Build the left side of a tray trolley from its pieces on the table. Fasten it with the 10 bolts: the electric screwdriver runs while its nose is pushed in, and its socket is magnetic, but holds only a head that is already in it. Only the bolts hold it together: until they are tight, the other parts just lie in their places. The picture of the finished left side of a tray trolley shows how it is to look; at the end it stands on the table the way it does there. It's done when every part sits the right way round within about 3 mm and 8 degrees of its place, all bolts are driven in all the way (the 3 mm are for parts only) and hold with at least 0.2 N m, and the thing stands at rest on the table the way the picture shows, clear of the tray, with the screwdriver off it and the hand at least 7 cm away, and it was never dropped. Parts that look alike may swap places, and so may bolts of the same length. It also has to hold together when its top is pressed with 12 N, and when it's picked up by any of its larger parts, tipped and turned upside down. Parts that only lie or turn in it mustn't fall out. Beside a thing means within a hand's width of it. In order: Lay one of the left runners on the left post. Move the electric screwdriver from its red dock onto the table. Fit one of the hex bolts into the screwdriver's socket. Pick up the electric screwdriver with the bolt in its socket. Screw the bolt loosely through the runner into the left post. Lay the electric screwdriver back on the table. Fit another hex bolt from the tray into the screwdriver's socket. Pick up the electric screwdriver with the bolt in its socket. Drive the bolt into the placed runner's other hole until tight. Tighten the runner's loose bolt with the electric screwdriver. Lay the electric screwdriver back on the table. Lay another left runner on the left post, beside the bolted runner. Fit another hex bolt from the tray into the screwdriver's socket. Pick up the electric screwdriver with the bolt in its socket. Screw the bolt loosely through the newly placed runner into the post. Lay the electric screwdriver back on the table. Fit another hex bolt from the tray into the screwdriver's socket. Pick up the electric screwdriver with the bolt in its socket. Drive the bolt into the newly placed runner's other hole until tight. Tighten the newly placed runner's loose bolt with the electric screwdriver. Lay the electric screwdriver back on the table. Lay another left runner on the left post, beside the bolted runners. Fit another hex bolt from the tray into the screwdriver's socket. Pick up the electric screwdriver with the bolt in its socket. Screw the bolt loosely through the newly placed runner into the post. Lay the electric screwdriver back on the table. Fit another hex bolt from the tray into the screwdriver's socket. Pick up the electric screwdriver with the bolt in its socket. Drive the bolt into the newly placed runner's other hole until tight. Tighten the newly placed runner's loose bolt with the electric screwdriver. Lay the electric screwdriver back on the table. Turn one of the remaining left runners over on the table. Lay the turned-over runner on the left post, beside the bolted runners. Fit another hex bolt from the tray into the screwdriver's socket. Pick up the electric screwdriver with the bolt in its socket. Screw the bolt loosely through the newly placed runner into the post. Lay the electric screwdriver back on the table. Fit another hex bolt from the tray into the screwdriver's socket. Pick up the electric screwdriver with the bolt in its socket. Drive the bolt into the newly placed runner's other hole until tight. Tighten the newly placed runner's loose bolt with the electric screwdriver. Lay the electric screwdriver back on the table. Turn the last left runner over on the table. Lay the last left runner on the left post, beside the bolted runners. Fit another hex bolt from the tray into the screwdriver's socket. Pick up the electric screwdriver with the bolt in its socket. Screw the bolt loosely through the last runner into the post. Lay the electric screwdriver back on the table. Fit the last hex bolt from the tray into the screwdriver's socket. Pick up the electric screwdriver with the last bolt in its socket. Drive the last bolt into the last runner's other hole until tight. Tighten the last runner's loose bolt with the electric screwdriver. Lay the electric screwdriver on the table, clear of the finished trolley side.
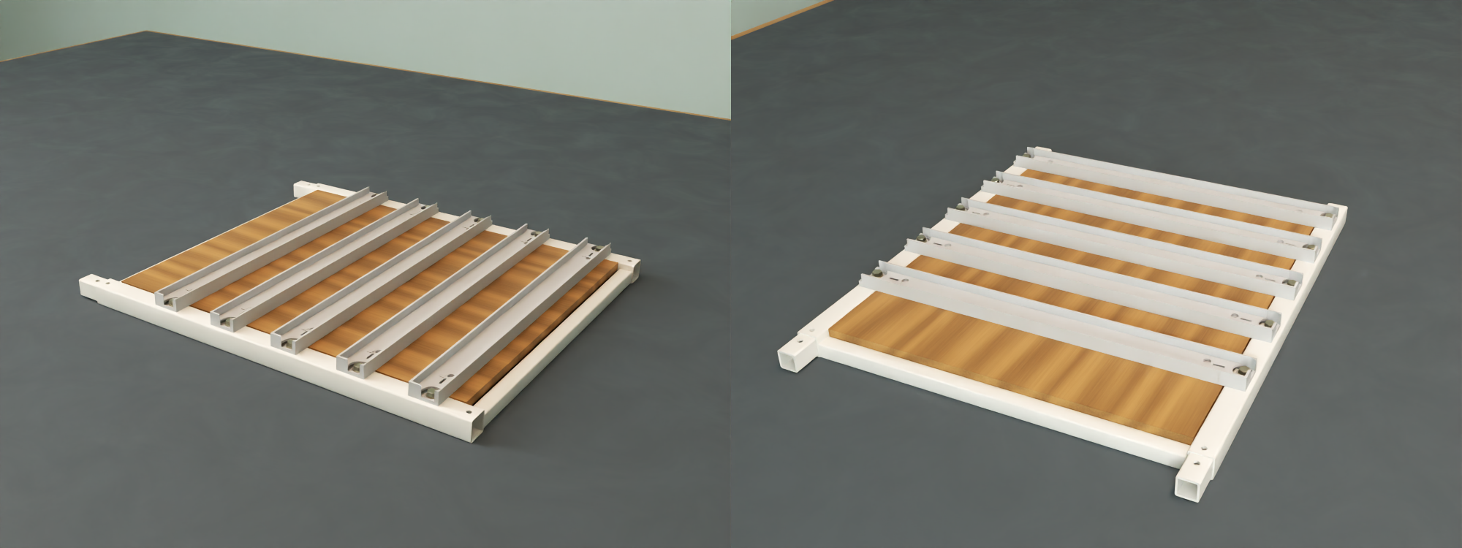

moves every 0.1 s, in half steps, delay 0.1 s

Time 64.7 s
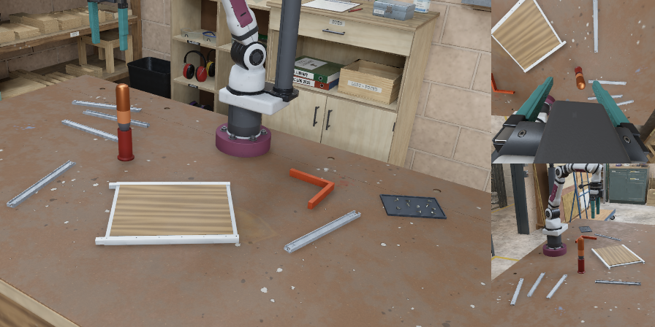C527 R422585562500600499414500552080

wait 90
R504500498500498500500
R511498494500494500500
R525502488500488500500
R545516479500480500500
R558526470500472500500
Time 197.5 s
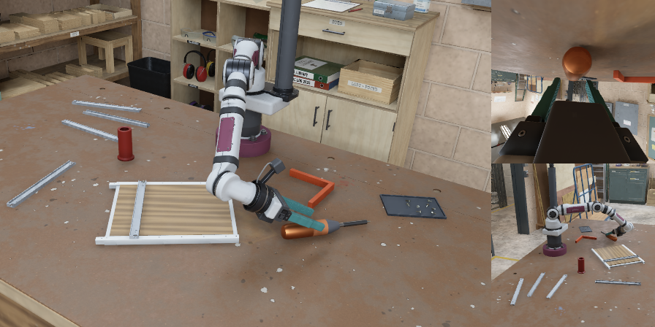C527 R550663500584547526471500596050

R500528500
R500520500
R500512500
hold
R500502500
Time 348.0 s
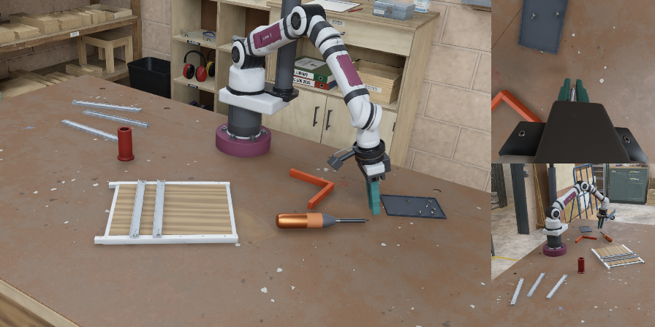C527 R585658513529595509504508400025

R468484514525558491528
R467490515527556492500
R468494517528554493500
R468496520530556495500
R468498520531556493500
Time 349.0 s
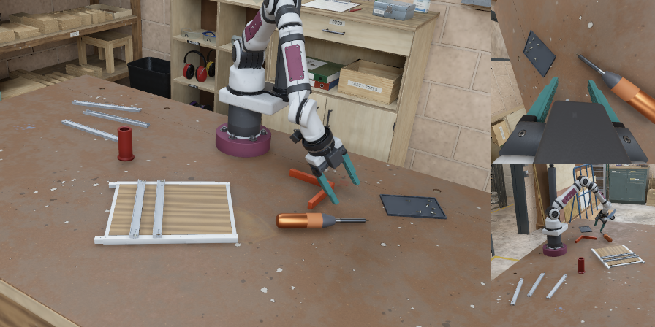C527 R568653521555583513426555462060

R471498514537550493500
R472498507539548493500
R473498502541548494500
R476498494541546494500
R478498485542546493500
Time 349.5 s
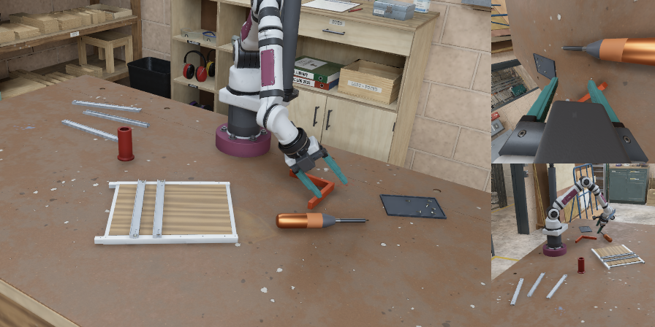C527 R560653523566574513425563519060

R482496478545544493500
R483496474545544493500
R485498469545542493500
R487498466545542493500
R486496465545540493500
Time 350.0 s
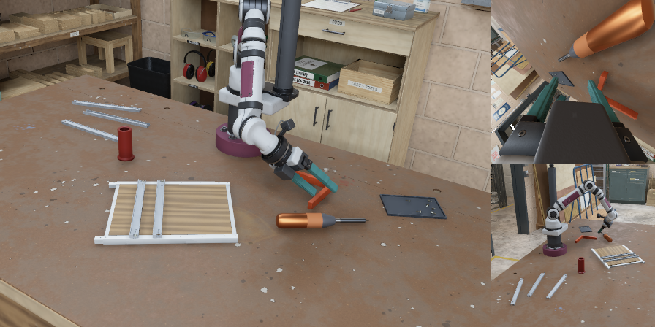C527 R555652516576563513448548570060

R483496465546540491500
R479502467548538490500
R476508473546536491500
R477516481542530493500
R483524489534524493500
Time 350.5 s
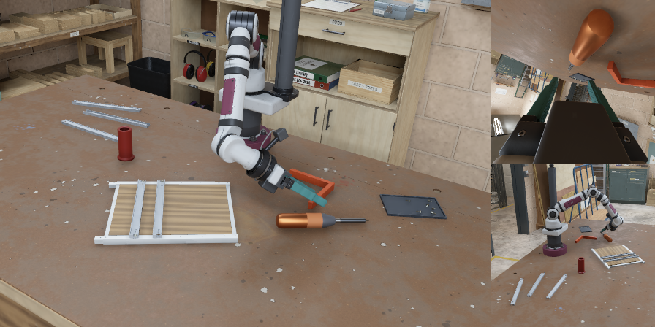C527 R550653508585552511480513597060

R490526496521514495500
R496520499508506500500
R499510499
R500504500500502500500
hold
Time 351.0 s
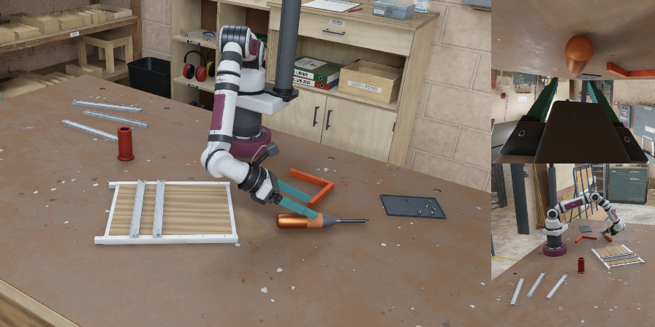C527 R548658507587548510489500599060

hold
hold
hold
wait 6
R500502500
R501512501
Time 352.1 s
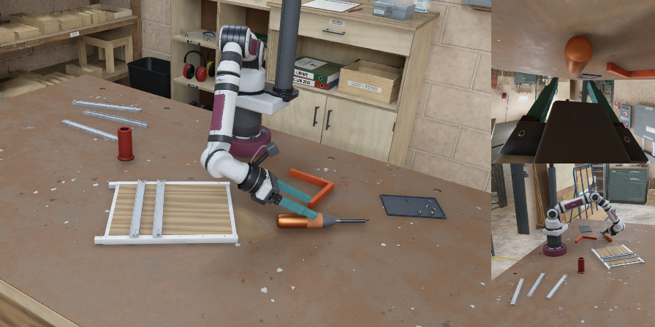C527 R548658507587548509490500599060

R501524501500500500490
R500534503
R499538501
R500534500
R500524500
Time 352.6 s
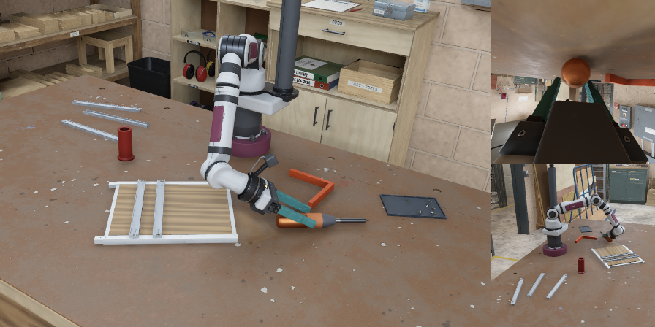C527 R548666507588547509489500599050

R499516501
R500508500
hold
R500500500
R499500499500500500460
R500500500500500500460
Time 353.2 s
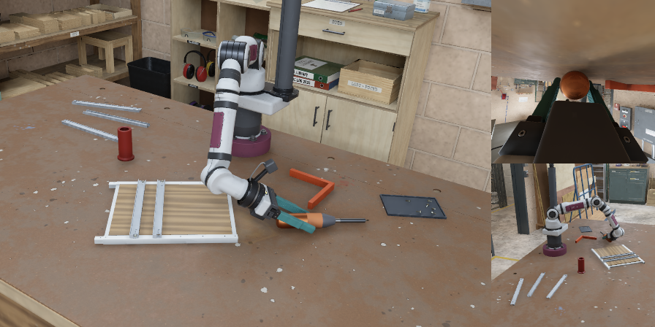C527 R548668507587548509490500599050

R500500500500500500460
R500500500500500500490
R500500500500500500490
R500500500500500500490
hold
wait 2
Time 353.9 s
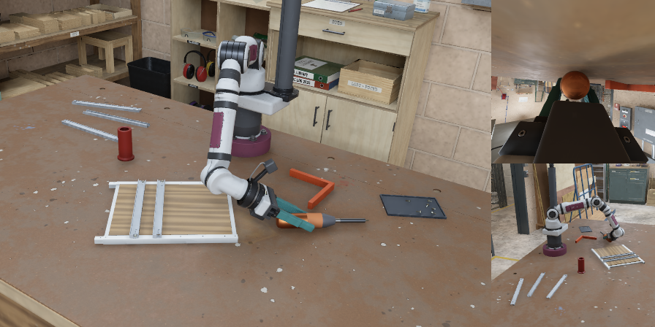C527 R548668507587548509490500599037

hold
hold
hold
hold
hold
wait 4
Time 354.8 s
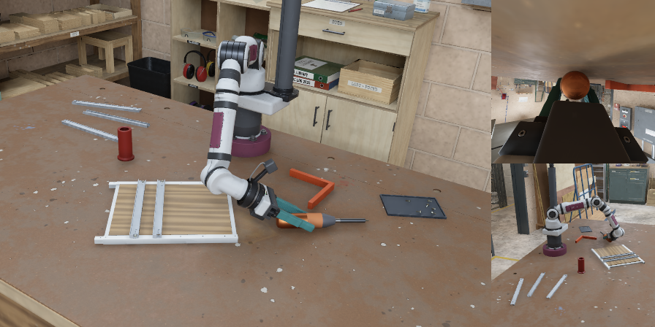C527 R548668507587548509490500599037

hold
hold
hold
hold
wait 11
R499496501
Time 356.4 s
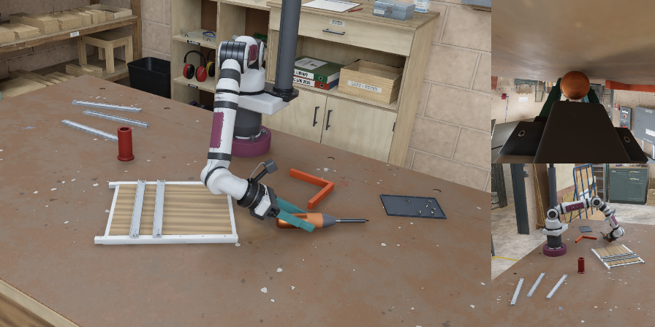C527 R548668507587548509490500599037

R499486501
R499468499497500500500
R497446497492498500500
R491428492485496502500
R481418479473494505500
